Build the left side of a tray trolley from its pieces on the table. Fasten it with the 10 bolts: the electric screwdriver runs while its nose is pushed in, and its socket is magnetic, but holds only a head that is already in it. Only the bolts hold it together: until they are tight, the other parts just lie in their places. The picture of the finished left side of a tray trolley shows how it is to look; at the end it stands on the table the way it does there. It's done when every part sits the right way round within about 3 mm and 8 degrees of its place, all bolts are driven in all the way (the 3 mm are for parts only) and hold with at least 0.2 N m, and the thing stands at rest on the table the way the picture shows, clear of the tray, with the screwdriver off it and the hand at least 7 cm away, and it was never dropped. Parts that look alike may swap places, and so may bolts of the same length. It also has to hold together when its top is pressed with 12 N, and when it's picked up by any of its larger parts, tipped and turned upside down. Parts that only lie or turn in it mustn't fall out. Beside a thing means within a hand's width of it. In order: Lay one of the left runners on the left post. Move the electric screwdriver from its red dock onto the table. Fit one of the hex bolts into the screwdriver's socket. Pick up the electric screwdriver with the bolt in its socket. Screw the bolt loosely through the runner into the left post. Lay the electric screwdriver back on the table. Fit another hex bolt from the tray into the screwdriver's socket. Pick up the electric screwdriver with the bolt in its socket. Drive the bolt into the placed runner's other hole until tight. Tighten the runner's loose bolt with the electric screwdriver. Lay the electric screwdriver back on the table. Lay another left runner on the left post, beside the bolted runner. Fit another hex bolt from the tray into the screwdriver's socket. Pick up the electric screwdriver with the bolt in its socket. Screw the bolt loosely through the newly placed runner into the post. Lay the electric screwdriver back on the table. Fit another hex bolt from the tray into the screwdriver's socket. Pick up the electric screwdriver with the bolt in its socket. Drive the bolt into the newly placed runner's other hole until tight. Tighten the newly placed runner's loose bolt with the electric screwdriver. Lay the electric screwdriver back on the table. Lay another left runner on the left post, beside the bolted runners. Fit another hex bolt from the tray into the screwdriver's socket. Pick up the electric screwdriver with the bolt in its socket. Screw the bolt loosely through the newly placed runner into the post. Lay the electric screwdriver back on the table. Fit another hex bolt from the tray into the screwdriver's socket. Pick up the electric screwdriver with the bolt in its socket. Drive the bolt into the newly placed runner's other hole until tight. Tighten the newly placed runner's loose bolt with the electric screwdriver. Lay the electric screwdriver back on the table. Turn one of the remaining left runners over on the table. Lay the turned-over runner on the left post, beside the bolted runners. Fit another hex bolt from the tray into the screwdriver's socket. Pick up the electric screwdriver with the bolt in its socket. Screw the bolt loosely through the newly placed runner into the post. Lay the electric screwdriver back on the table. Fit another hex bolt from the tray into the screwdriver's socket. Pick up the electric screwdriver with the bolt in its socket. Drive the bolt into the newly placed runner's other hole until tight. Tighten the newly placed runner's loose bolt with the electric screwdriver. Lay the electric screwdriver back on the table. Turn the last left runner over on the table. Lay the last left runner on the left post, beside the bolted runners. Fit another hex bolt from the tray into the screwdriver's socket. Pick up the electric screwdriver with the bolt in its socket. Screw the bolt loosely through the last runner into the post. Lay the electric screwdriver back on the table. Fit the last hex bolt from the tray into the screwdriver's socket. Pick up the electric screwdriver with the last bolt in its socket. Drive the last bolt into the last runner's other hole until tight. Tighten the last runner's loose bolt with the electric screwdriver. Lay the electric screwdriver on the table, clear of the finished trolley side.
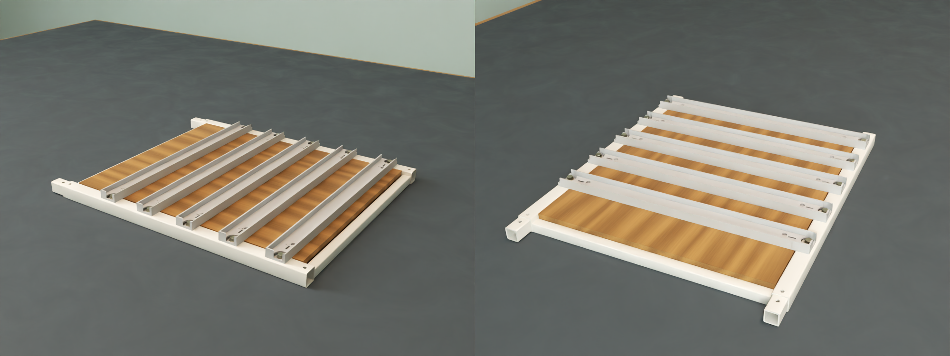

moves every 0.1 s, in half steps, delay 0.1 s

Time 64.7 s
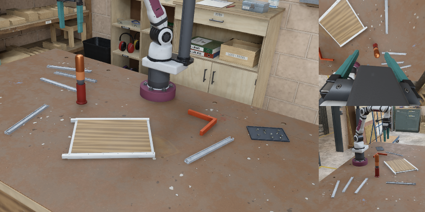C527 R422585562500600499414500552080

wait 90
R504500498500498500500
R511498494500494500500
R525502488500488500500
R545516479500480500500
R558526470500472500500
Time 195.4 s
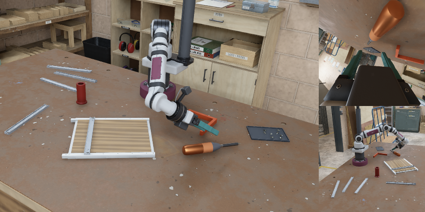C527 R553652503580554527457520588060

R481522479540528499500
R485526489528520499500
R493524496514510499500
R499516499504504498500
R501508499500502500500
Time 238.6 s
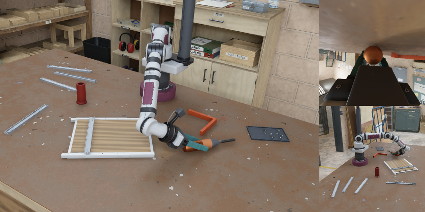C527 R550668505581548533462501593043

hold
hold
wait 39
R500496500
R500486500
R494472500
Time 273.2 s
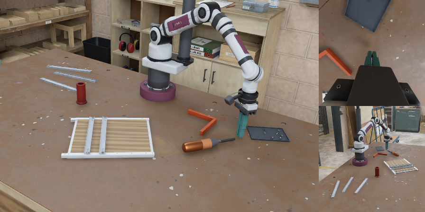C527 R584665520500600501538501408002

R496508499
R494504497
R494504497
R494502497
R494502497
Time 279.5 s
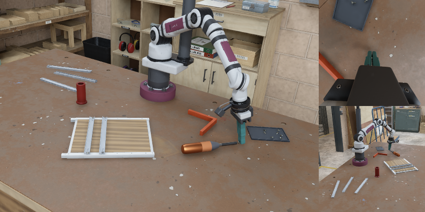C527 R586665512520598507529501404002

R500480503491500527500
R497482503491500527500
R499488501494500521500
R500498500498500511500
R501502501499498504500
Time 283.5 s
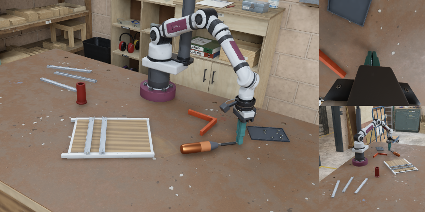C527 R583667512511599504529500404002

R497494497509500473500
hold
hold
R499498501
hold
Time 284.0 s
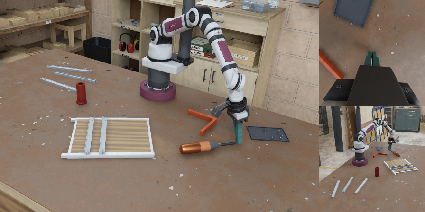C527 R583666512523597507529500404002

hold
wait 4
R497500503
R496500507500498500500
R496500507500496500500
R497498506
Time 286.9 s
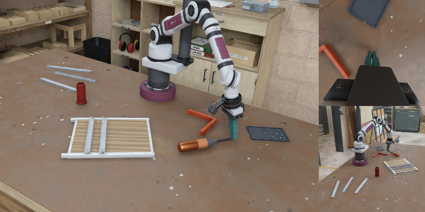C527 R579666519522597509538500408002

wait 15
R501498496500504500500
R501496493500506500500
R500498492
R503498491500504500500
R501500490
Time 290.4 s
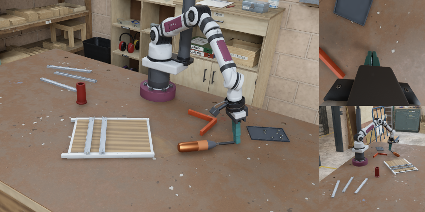C527 R581666511523597507528501404002

hold
hold
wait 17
R499498499
R497498500500500500514
R497500500500500500509
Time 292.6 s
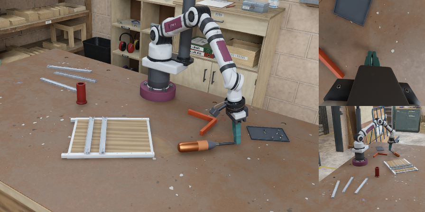C527 R581666511523597507528501404002

hold
hold
hold
hold
hold
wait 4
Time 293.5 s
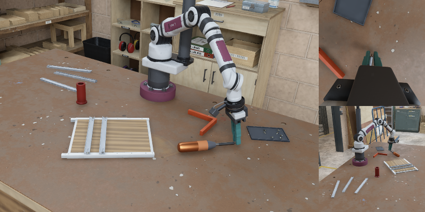C527 R581666511523597507528501404011

hold
hold
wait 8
R509496503
R517492505500502500540
R514474502506516497540
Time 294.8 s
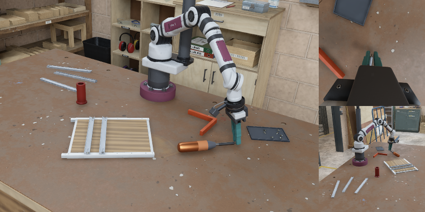C527 R582665512523597507528501404011

R503456500513534495540
R490452499520546494534
R483460498524554492500
R477472495527558492500
R474482495528558493500
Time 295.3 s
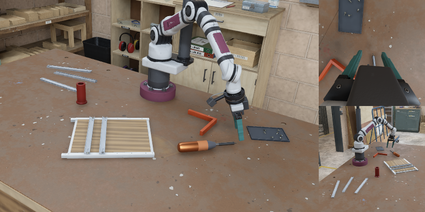C527 R581655511532594511491515402060

R472490495530558495500
R472496495531558496500
R474498495532556495500
R476498494532554495500
R473498494534554496500
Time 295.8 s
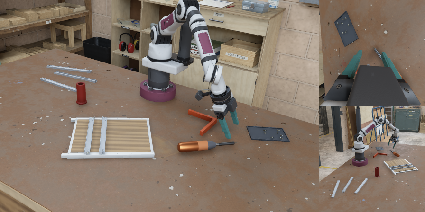C527 R574653510545588517445542428060

R473498494537554496500
R473498494537552496500
R476498494538552497500
R476498494541550497500
R474496492541550497500
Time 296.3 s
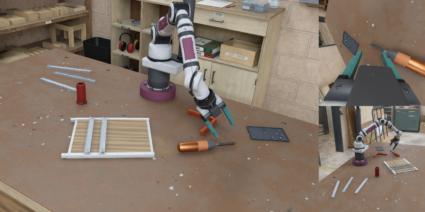C527 R567652508557579521423560481060

R473498494541548497500
R473498494544548497500
R474498492544546497500
R474496492545544498500
R473496494547544497500
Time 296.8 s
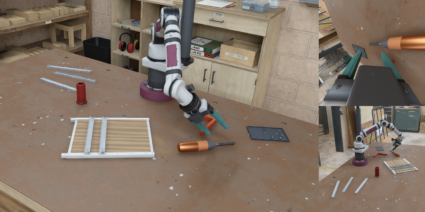C527 R559651506569569522429558540060

R471498493548544495500
R471498493549542497500
R471500493549540497500
R470504491549538497500
R469508490549536497500
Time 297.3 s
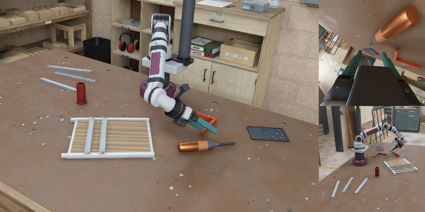C527 R551651504580556522456530584060

R474518492547530497500
R483528495538524497500
R490528499521514498500
R497520500508506500500
R500510500503502500500
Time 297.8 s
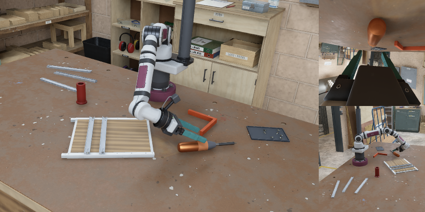C527 R546657503586547521476501597060

R500504500
hold
hold
hold
hold
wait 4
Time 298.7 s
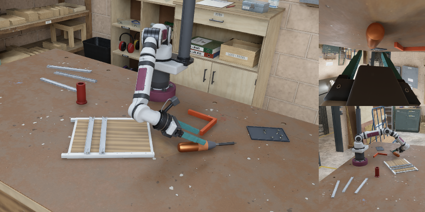C527 R546658503586547521476500597060

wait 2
R500502500
R500510500
R500520500500502500490
R500532500
R499540501
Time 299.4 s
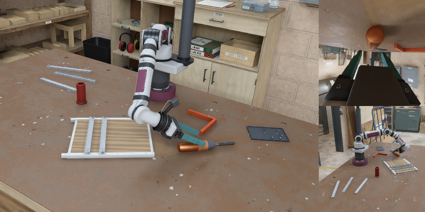C527 R546660503586547520477500597051

R497534500
R499526499
R500518500
R500510500
hold
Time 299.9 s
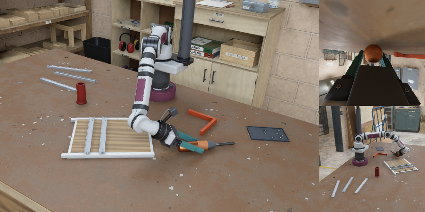C527 R546668503586547520477500597050

hold
R500500500500500500460
R500500500500500500460
R500500500500500500460
R500500500500500500461
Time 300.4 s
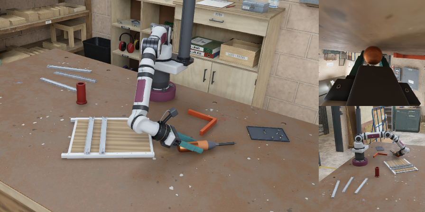C527 R546668503586547520477500597037

hold
hold
hold
hold
hold
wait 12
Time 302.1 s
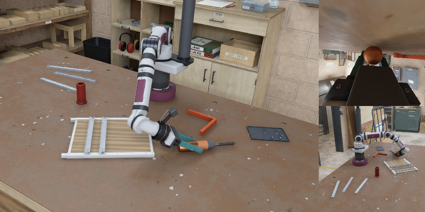C527 R546668503586547520477500597037

hold
hold
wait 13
R501498499
R501490499
R500476500
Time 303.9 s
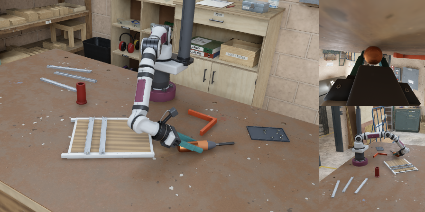C527 R546668503586547520477500597037

R500456500494498500500
R499436499489496500500
R497418500482494499500
R496406499476494497500
R490400499472492498500
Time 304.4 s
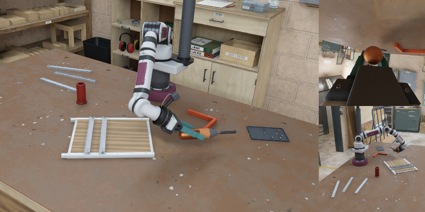C527 R545650502585550516474513596037

R485400502466488501500
R479404502460486501500
R472408501458484502500
R459418503455482504500
R448430509452482505500
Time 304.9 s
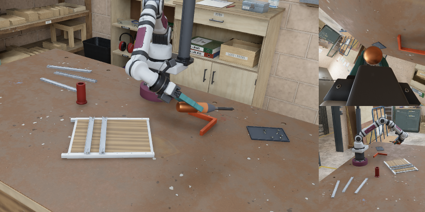C527 R538626503582557506462545581037

R440450512449480507500
R430470514449476510500
R424484517451474512500
R424492520451474514500
R424498523451472517500
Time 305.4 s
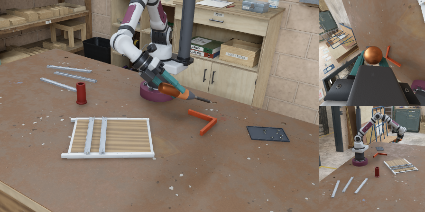C527 R520618507575565494443570543037

R424500523454472517500
R426500524455470519500
R426500527457468520500
R425502531458468521500
R425502534458468521500
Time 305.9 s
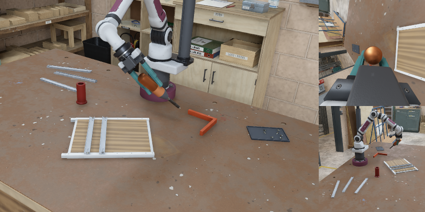C527 R500619514566574484425566495037

R425502534463466523500
R426502535464464524500
R426500538466462525500
R428502542468462525500
R427502547471462525500
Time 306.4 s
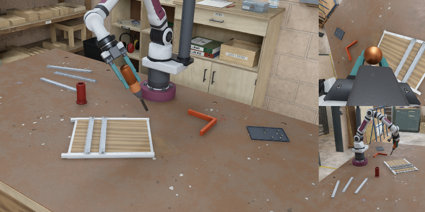C527 R481619524555581478422540451037

R427502549473462526500
R428502554474460525500
R431504553477462525500
R435510552481464523500
R445518547485468519500
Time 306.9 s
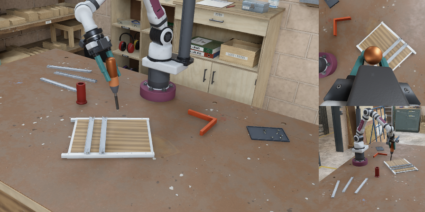C527 R462621538544586475439508421037

R463528534491478513500
R479534519495486509500
R490526507
R497514503
hold
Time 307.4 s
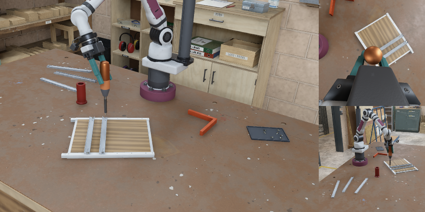C527 R457628543541588476448500414037

R500500500
hold
hold
hold
hold
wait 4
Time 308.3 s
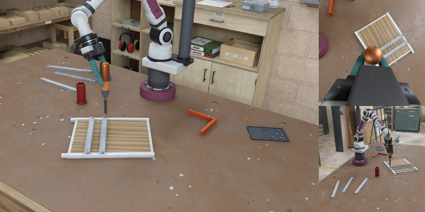C527 R457628543541588476448500414037

hold
hold
hold
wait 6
R497500500
R497504500
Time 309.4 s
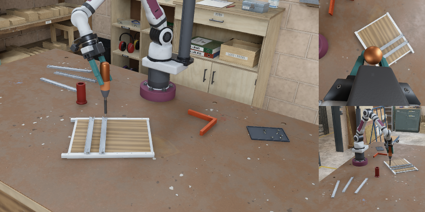C527 R457628543541588476448500414037

R497506500
R499508501
R499506501
R499504501
R500504500
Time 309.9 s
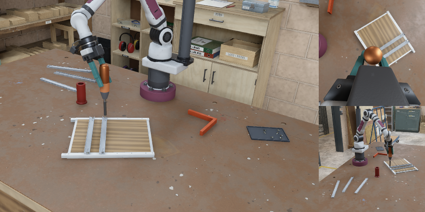C527 R456630543541588476448500414037

hold
R500500500
R500500500
R500502500
hold
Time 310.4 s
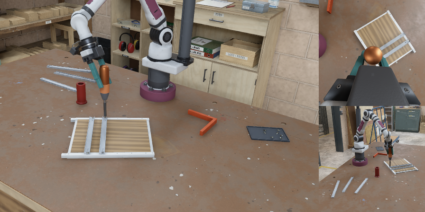C527 R457632543541588476448500414037

R499500501
hold
hold
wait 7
R500502500
R500504500
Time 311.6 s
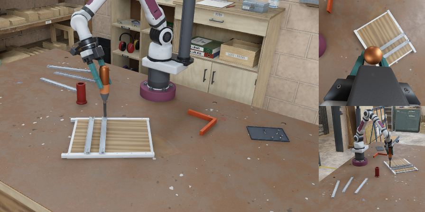C527 R456632543541588476448500414037

hold
R497500500
hold
R499500499
R500500497
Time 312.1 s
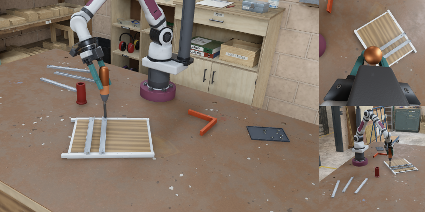C527 R456633543541588476448501414037

R501500496
R503500497
R503500500
hold
R501500501
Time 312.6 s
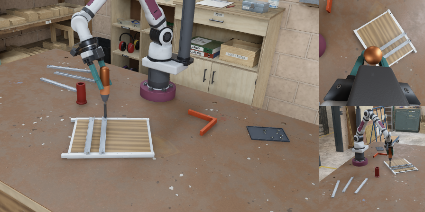C527 R457633543540588476448501414037

R501500501
R500500503
hold
R499500501500500500500
R497500500
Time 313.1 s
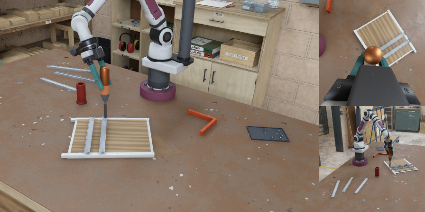C527 R457633544541588475448500414037

R496500499
R496500499
R497500497
hold
hold
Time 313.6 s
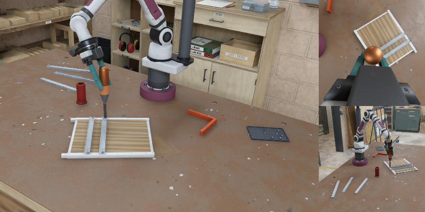C527 R456633543542588476448501414037

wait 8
R500504500
R501510501
R501510501
hold
hold
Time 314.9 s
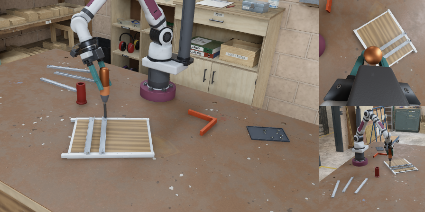C527 R457634543541588476448500414037

hold
hold
hold
hold
hold
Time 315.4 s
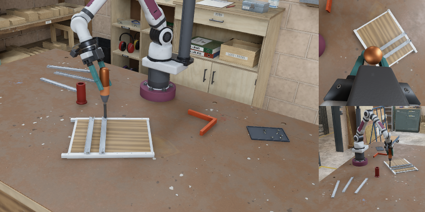C527 R457634543541588476448500414037

hold
hold
hold
hold
hold
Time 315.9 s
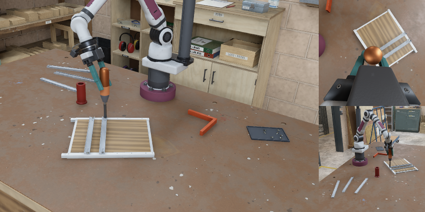C527 R457634543541588476448500414037

hold
R500502500
R500496500
R500496500
hold
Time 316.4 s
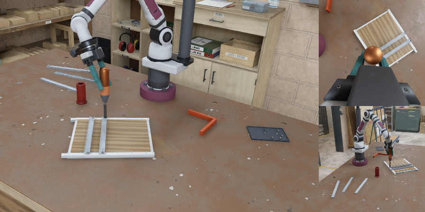C527 R457633543541588476448500414037

hold
hold
hold
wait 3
R491498489508500494500
R478498474519500485500
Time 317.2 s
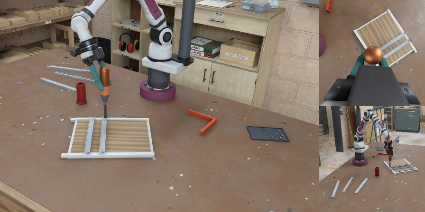C527 R456633543543588478448504414037

R470500464525500479500
R470502464526500478500
R473508464526500481500
R475510466528502479500
R481506474521502484500
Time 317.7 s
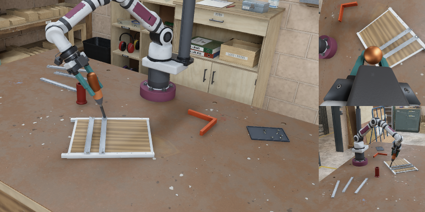C527 R449634534560580501453536419037

R492496488
R498492496
hold
hold
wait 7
R500494500
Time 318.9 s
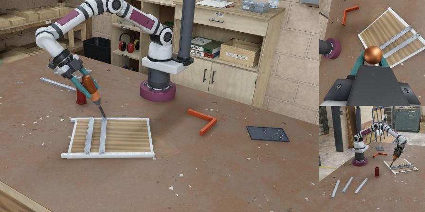C527 R448634532562578504454540421037

R501484501501502499500
R517484499504506498500
R542494496511512497500
R564506499518516495500
R575512507521520495500
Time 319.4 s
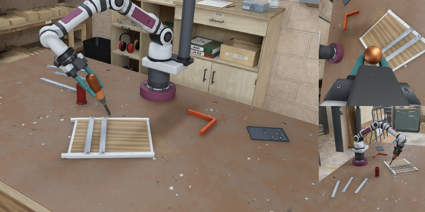C527 R456633531564577504449547428037

R580516517524524495500
R582518524528524493500
R580520531530526495500
R579518535531526496500
R579516541534528493500
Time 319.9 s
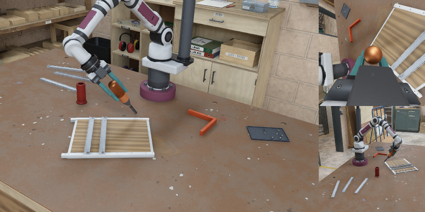C527 R477639538568573507437563456037

R578516542537528493500
R576520541539528496500
R578522537542528496500
R576524524545530496500
R572526504547530497500
